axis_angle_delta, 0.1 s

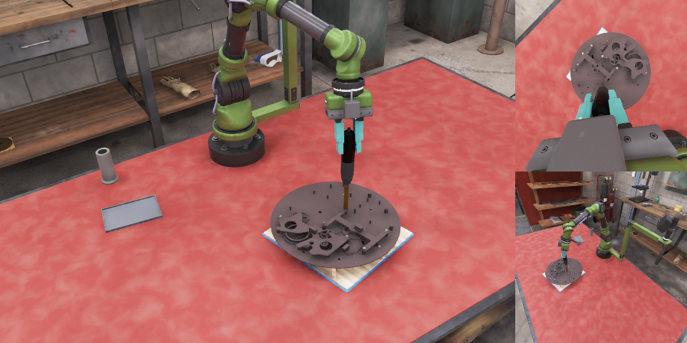R 450 63 239, 21 -11 -97, -45 -89 0, 29. Camera 1238 -579 917, -72 37 -59, 50 87 -6

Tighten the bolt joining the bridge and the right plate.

position: 0.0 -0.1 -0.4; rotation: -0.67 0.64 -0.37 0.3; gripper: 0.0
